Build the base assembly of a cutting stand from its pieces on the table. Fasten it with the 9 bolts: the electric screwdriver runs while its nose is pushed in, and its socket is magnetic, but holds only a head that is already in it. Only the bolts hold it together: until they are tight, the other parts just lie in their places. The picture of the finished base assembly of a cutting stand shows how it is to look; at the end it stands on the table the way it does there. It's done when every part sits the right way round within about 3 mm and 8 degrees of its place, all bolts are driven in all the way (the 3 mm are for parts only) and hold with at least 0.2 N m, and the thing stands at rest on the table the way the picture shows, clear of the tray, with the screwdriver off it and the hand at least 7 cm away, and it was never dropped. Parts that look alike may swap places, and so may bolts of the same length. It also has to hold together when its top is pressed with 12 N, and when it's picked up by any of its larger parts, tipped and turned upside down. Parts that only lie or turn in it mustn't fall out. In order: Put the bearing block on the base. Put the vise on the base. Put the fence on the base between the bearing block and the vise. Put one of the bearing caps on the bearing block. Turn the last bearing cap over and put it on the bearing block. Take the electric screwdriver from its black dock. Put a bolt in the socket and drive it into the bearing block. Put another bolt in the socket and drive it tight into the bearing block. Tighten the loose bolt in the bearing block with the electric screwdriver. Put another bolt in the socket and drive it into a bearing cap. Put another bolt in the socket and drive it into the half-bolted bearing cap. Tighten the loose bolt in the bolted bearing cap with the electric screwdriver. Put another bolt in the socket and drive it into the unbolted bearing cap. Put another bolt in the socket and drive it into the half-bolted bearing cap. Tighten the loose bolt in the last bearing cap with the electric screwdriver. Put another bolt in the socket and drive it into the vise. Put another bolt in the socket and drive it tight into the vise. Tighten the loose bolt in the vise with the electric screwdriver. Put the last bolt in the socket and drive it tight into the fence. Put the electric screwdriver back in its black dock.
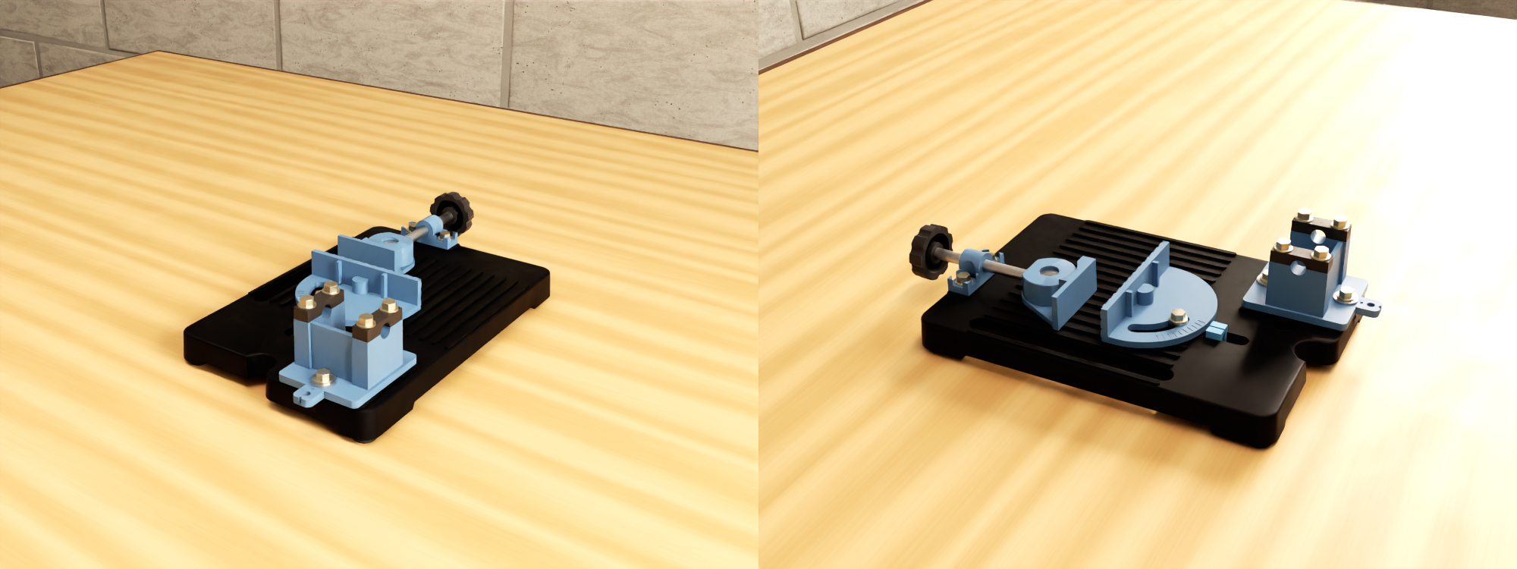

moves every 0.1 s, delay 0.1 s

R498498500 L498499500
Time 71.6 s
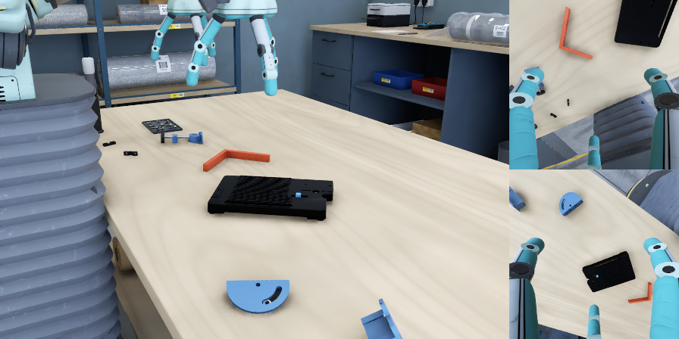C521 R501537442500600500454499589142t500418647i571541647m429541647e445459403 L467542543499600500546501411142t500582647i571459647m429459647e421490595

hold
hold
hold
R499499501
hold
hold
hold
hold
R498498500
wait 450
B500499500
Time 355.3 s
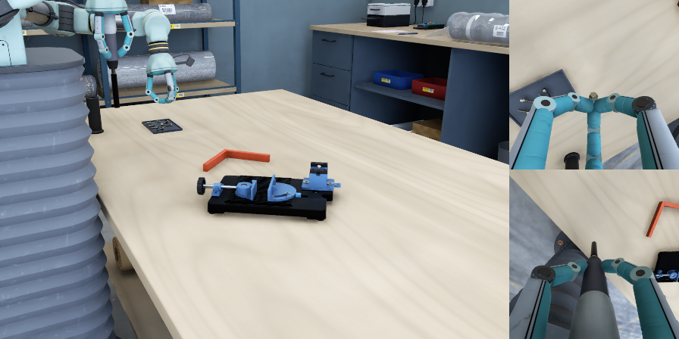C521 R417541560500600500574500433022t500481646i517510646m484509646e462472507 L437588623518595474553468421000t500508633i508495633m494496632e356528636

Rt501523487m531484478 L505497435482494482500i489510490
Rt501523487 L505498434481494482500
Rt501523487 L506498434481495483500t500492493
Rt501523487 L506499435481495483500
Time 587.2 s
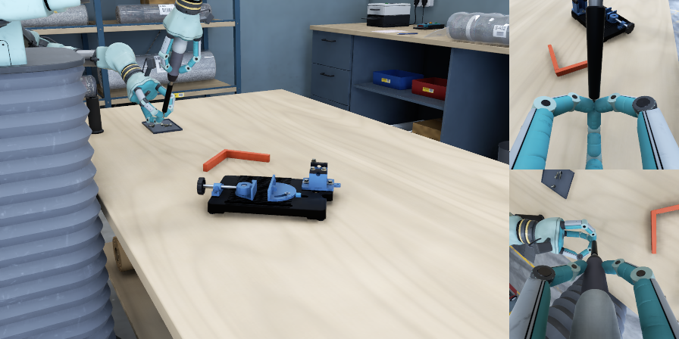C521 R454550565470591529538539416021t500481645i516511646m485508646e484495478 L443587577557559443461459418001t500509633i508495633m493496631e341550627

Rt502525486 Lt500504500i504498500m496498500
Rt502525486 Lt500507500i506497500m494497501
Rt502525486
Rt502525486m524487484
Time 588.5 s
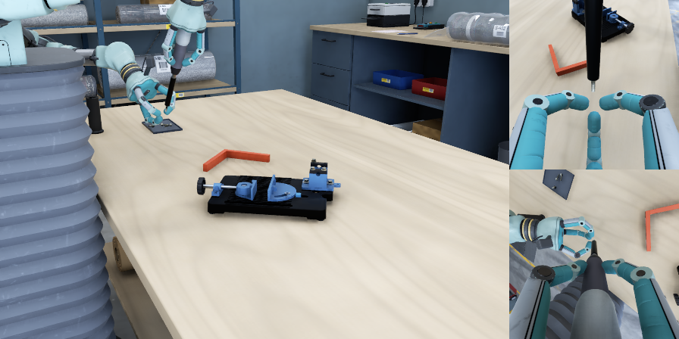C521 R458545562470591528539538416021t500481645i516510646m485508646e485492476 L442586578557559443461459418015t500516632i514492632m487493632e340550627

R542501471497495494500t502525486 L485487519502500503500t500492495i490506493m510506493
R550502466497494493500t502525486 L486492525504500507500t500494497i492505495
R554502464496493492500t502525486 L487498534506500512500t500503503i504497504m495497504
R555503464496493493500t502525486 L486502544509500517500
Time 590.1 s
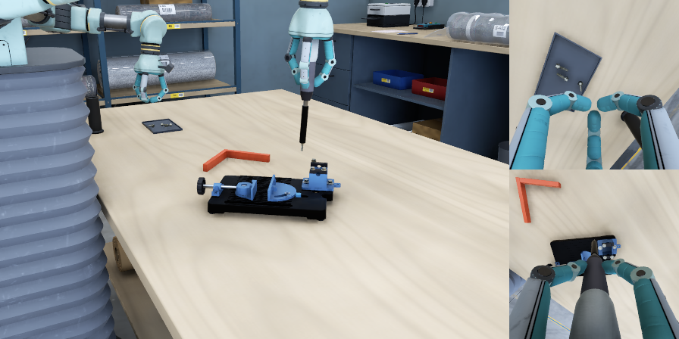C521 R534552515496600502571504430021t500481645i516510646m485508646e487487462 L418592646488599487491486401011t500513632i511494633m488493632e356524637

R520499485t502525486 L497531508
R510499491t502525486i470477475 L498531502
R503500496t502525486 L498523499
R499502497t502525486 L499512498
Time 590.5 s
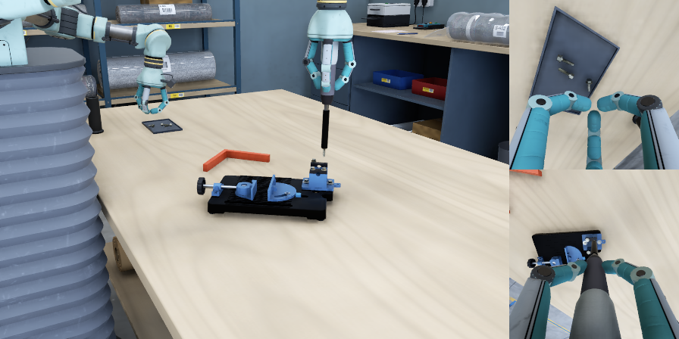C521 R542552510499600499574500432021t500481645i516510645m485508646e486490467 L417603650484598491491490401011t500513632i512494633m488493632e360528635

R498502498t502525486 L500504498
R498502498t502525486
R498502498t502525486
R497501498t502525486
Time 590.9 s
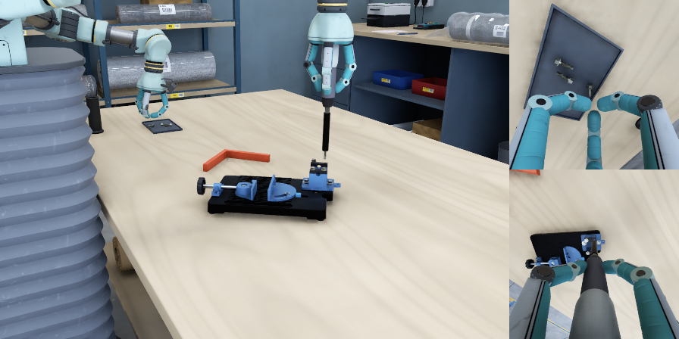C521 R543554510499600499574500432021t500481645i516510645m485508646e487491467 L417605650484598492491490401011t500513632i511494633m488493632e360529635

Rt502525486
Rt502525486
Rt502525486
Rt502525486
Rt502525486
Rt502525486
Rt502525486
Rt502525486
Rt502525486
Rt502525486
Rt502525486
Rt502525486
Rt502525486
R498498498t502525486
Rt502525486
Rt502525486
Rt502525486
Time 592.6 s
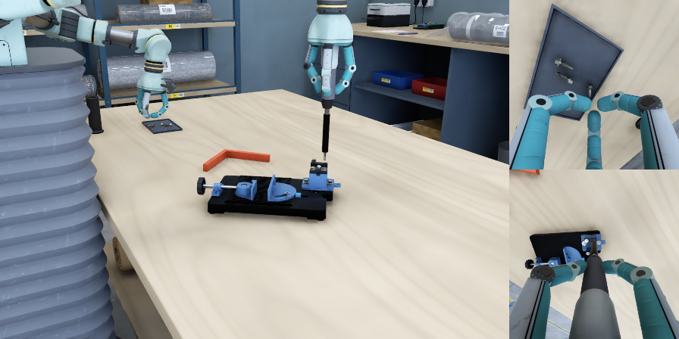C521 R542554510499600499573500432021t500480645i516510645m485508646e487491467 L417605650484598492491490401011t500513632i511494633m488493632e360529635

Rt502525486
Rt502525486
Rt502525487i471477476
Rt502525487
R498499498t502525486
R499500498t502525486i470477475
R499501498t502525486
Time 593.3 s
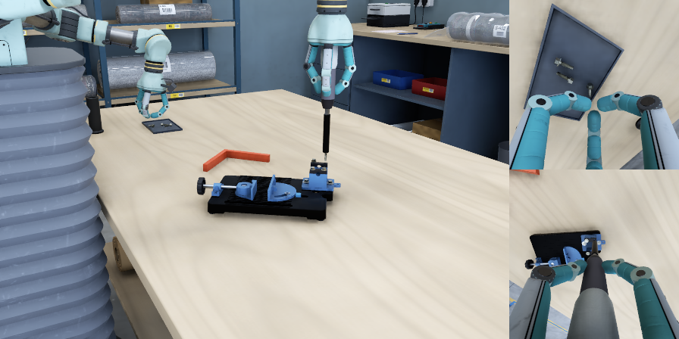C521 R542554510499600499573500432021t500480646i516510646m485508646e487491467 L417605650484598492491490401011t500513632i511494633m488493632e360529635

R498501499t502525486
R498501498t502525486i471477476
R498501498t502525486
R498501498t502525486
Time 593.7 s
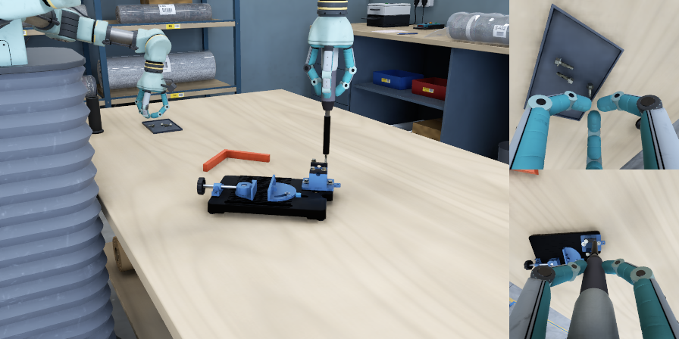C521 R543556510499600499573500432021t500480646i516510645m485508646e487492467 L417605650484598492491490401011t500513632i511494633m488493632e360529635

R498501498t502525486
Rt502525486
Rt502525486
Rt502525486
Rt502525486
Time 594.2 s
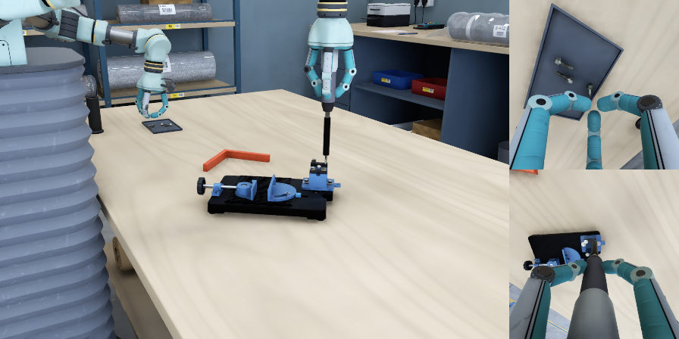C521 R543556510499600499573500432021t500480646i516510645m485508646e487492467 L417605650484598492491490401011t500513632i511494633m488493632e360529635

Rt502525486
Rt502524486
Rt502524486
Rt502525486
Rt502524486
Rt502524487
Rt502524487
Rt502524486
Rt502524486
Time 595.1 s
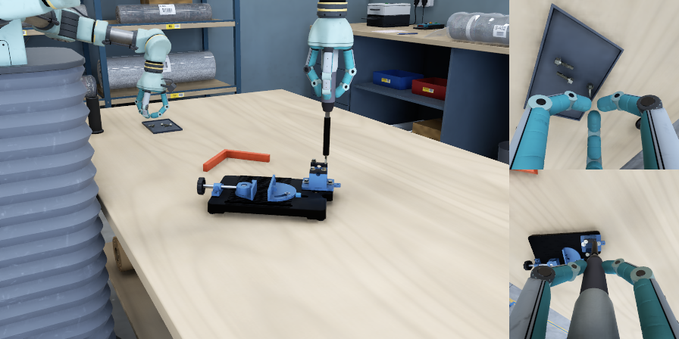C521 R543556510499600499573500432021t500480646i516510645m485508646e487492467 L417605650484598492491490401011t500513632i511494633m488493632e361529635

Rt502524486
Rt502524486
Rt502524487i471478477
R497498499t502524487
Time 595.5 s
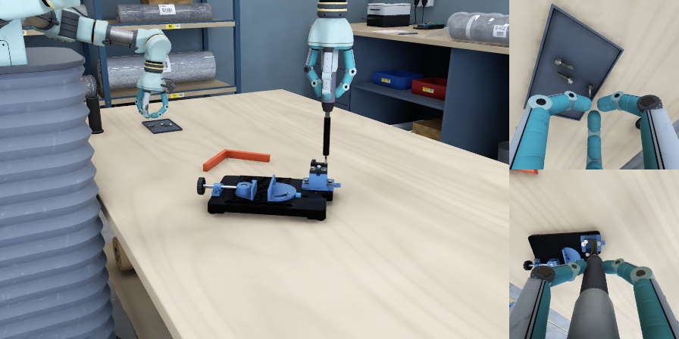C521 R543556510499600499573500432021t500480646i516510645m485508646e487492467 L417605650484598492491490401011t500513632i511494633m488493632e361529635

R497497500t502524486
Rt502525486i471477476
Rt502525486
R497498498t502524486
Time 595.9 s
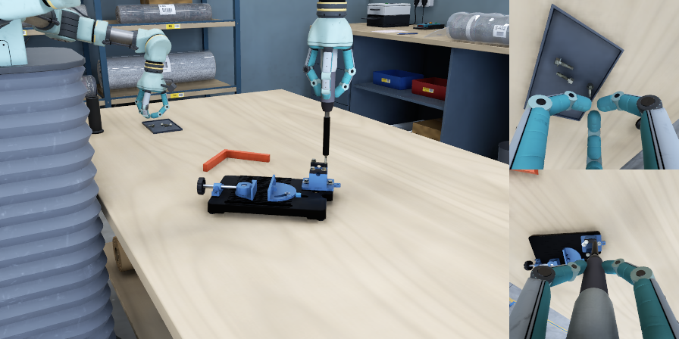C521 R543556510499600499573499432021t500480646i516510645m485508646e487492467 L417605650484598492491490401011t500513632i511494633m488493632e361529635

Rt502524486
R498499498t502524486
R498499498t502524486
R498500498t502524486
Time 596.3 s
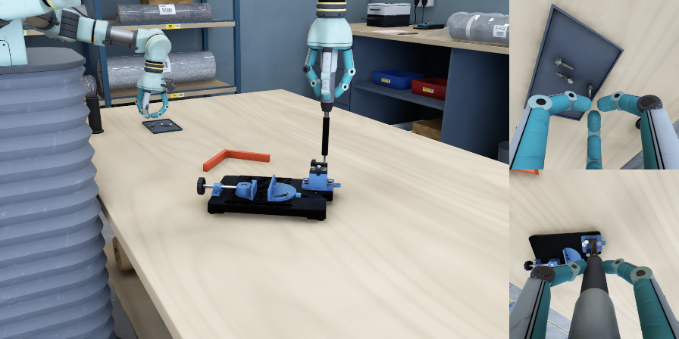C521 R542556510499600499573500432021t500480646i516510646m485508646e487492467 L417605650484598492491490401011t500513632i511494633m488493632e360529635

Rt502524486
Rt502524486
Rt502524486
Rt502524486
Rt502524486
Rt502524486
Rt502524486
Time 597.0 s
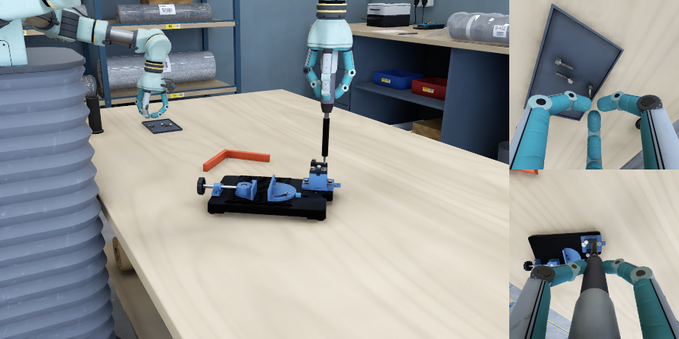C521 R542557510499600499573500432021t500480646i516510646m485508646e487492467 L417605650484598492491490401011t500513632i511494633m488493632e360529635

Rt502524486
Rt502524486
Rt502524486
Rt502524486
Rt502524486
Rt502524486
Rt502524486
Rt502524486
Rt502524486
Rt502524486
Rt502524486
Rt502524486
Rt502524486
Rt502524486
Rt502524486
Rt502524486
Rt502524486
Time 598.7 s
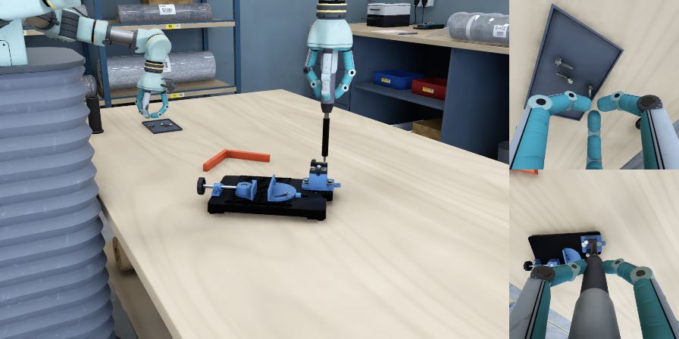C521 R542557510499600499573500432021t500480646i516510646m485508646e487492467 L417605650484598492491490401011t500513632i511494633m488493632e360529635

Rt502524486
Rt502524486
Rt502524486
Rt502524486
Rt502524486
Rt502524486
Rt502524486
Rt502524486
Rt502524486
Rt502524486
Rt502524486 L499501499501498500500
R498499498t502524486 L499505499502494501500
R498500498t502524486 L499511499502490501500
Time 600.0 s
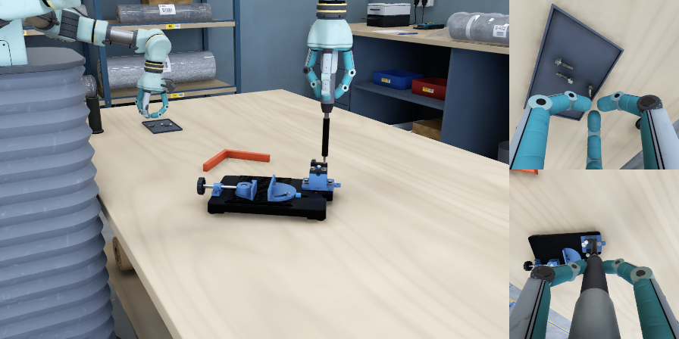C521 R542557510499600499573500432021t500480646i516510646m485508646e487492467 L417605650484598492491490401011t500513632i511494633m488493632e360530635

R498502498t502524486 L499515499502488501500
R498502498t502524486 L499515499502490500500
R498501498t502524486 L499513499
R498500498t502524486 L499508499501498500500t500495500i496502500m504502500
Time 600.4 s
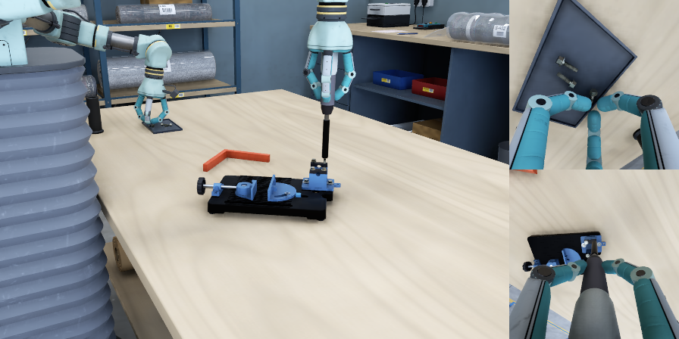C521 R543558510499600499573500432021t500480646i516510646m485508646e487493467 L417611650484598492504493400011t500513632i511494633m488493632e361533634

R498500498t502524486
R498501498t502524486 Li496502500
Rt502524486 Lt500501501i499500500m504502501
R498500499t502524486 Lt500500499i499501499m500501500
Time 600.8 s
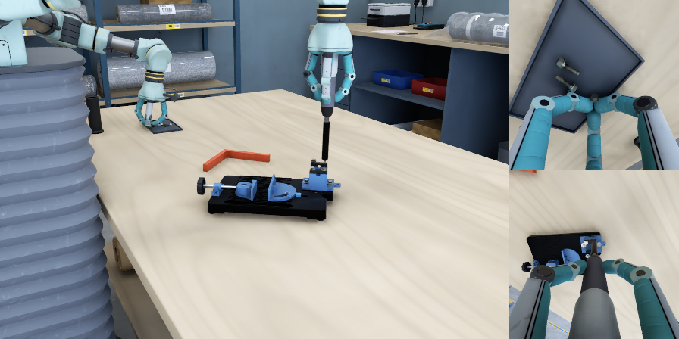C521 R543559510499600499573500432021t500480646i516510646m485508646e487493467 L417613650484598492506493400003t500509632i508495633m491495632e362534633

Rt502524486 Lt500497498i495503496m504502497
Rt502524487i471478477 Lt500493496i492506493m506504494
Rt502524487 Lt500492495i490507492m508505493
Rt502524486
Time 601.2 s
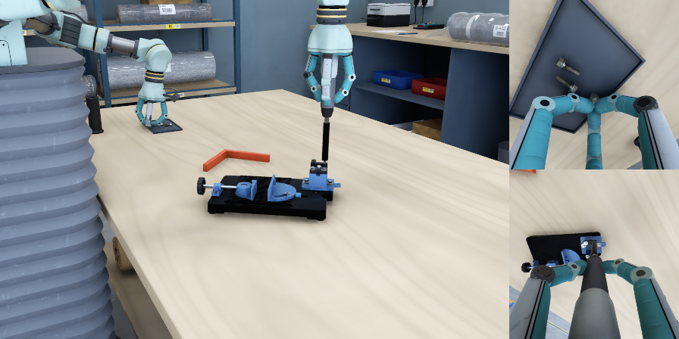C521 R543559510499600499573500432021t500480646i516510646m485508646e487494467 L417613650484598492506493400001t500509632i508495632m493496631e362534633

Rt502524486i471477476
Rt502524486
Rt502524486 Lm507504495
Rt502524487i471478477
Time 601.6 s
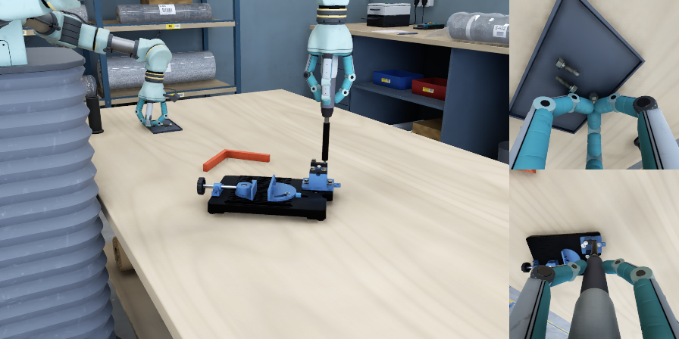C521 R543559510499600499573500432021t500480646i516510645m485508646e487494467 L417613650484598492506493400000t500509632i507495632m494497631e362534633

Rt502524487
Rt502524486m524486484
Rt502524486
Rt502524486i471477476 Li492508493
Rt502524487
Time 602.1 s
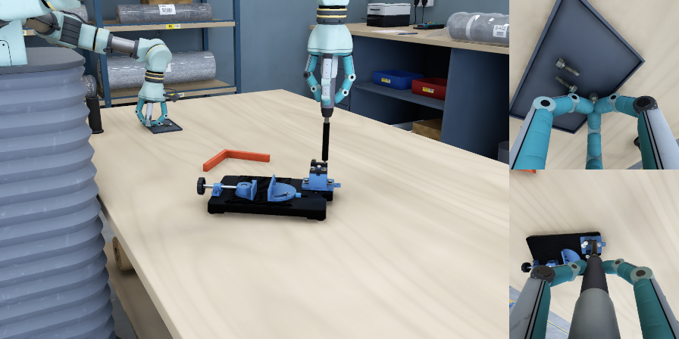C521 R543559510499600499573500432021t500480646i516510645m485508646e487494467 L417613650484598492506493400000t500509632i507495632m494497631e362534633

Rt502524487
Rt502524487m524487484
Rt502524487
Rt502524486 L499499499
R498499498t502524486 L499497499
R498501498t502524486 L499494499i492509492
R498503498t502524486 L499489499e502500500
R498505498t502524487i471478477 L499483499
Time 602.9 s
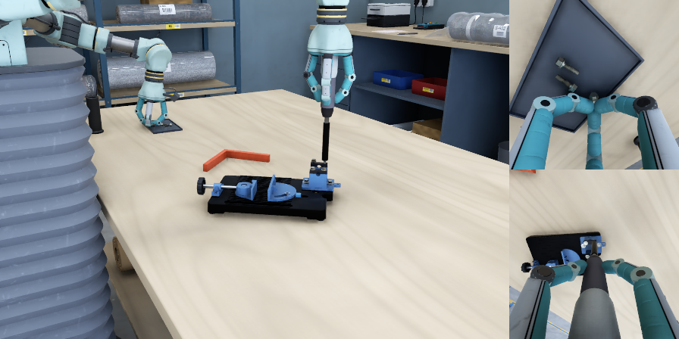C521 R543559510499600499573500432021t500480645i516510645m485508646e487494467 L417612650484598492506493400000t500509632i507495632m494497631e362534633

R498506498t502524487 L499476499
Rt502524487 L500465499
Rt502524487 L501457498
Rt502524487 L502454494499498499500m506503496
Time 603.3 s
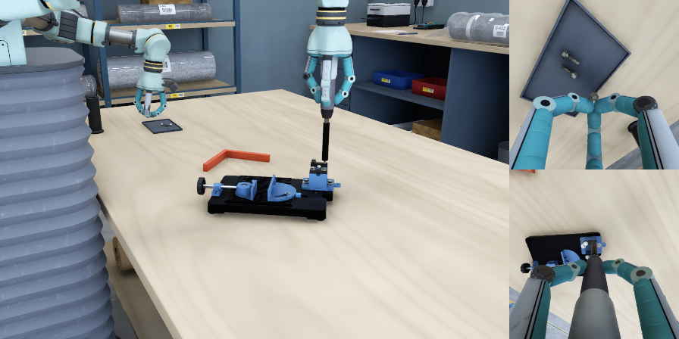C521 R542560510500600499573499432021t500481645i516510645m485508646e487494467 L417603650484598493506493400000t500509632i507495632m494497631e360531635

Rt502524487 L504459487497496497500
Rt502524487 L508470475495492494500
Rt502524487 L512482463493488491500m507504494
Rt502524487 L515491450490484488500
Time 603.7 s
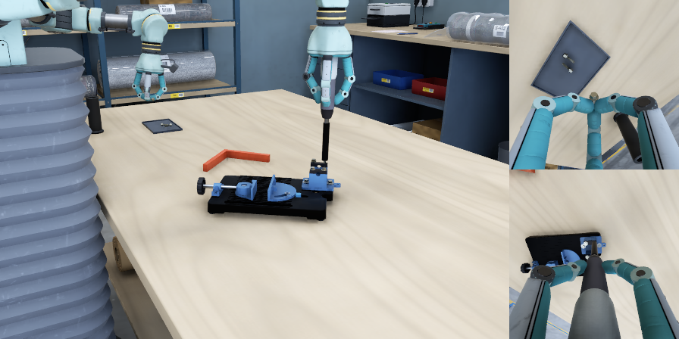C521 R543560510500600499573500432021t500481645i516510645m485508646e487494467 L419590645490599488512489401000t500509632i507495632m494497631e357524637

Rt502524487 L518494443488482487500
Rt502524487 L519496439486481486500
Rt502524487i472478477 L519497438485481486500e486528492
Rt502524487 L519497439484481487500i492509493
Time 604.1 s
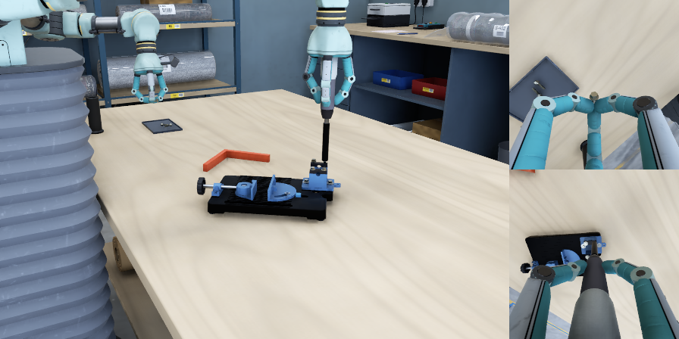C521 R542560510500600499573500432021t500481645i516510645m485508646e487494467 L426588624510596474530472409000t500509632i508495632m494497631e351529636

Rt502524487 L520498439483482488500
Rt502524487i471478477 L521498439482482488500
Rt502524487 L521499439481482489500i493508494m506503495
Rt502524487 L520499439480483489500t500496497i497505497m502501498
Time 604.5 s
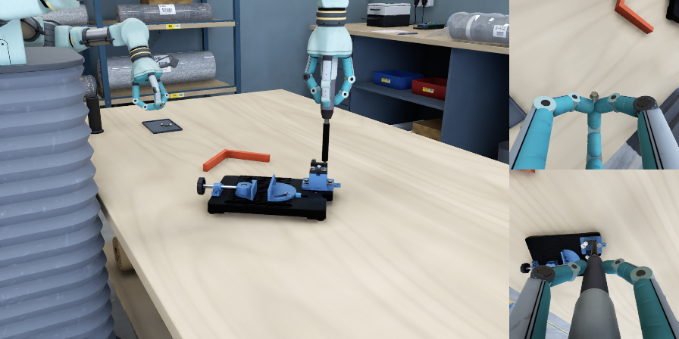C521 R543560510500600499573500432021t500481645i516510645m485508646e487494467 L434588602531586460544449426000t500509632i508496632m494497631e346540632

Rt502524487 L519499442481485490500t500497498i498504498m501500499
Rt502524487 L516498449483487492500
Rt502524487 L512498460486490494500
Rt502524487 L508499474491494496500
